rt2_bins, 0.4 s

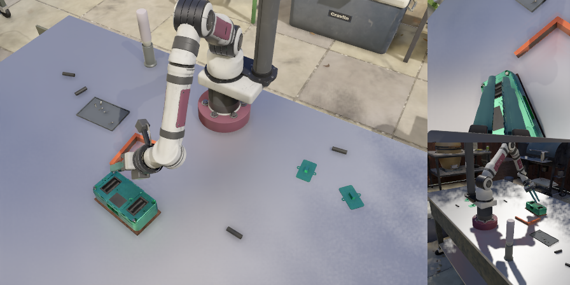R 401 -88 110, 4 -73 -69, -72 46 -52, 10. Camera 783 442 936, -54 -34 -77, -52 86 -1

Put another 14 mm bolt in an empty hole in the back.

0 105 92 125 161 110 46 223
